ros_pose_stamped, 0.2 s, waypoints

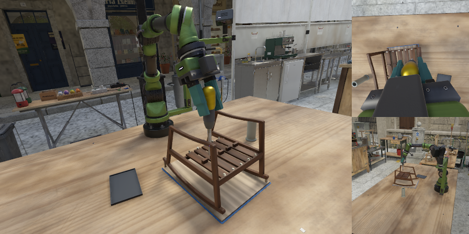R 538 -58 278, 37 7 -93, 18 -98 -1, 39. Camera 871 -317 416, -84 41 -35, 47 88 -9
pose: {position: {x: 0.5381, y: -0.0578, z: 0.2780}, orientation: {x: -0.978, y: -0.087, z: -0.189, w: 0.021}}
gripper: {position: 0.0386}

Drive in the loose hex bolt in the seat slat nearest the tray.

pose: {position: {x: 0.4961, y: -0.0634, z: 0.2940}, orientation: {x: -0.978, y: -0.088, z: -0.187, w: 0.021}}
gripper: {position: 0.0288}
